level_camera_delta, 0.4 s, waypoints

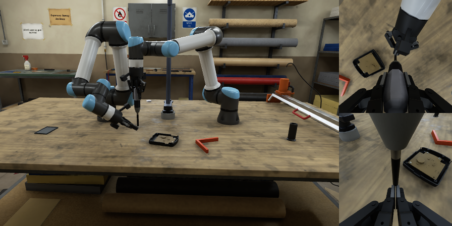R -194 432 1203, 72 59 37, 46 -1 -89, 1. L -173 254 1213, -1 100 0, -72 0 69, 31. Camera 1260, 0 28 96, 100 -1 0

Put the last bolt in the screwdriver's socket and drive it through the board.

R500502500500500500515 L500499500500500500490
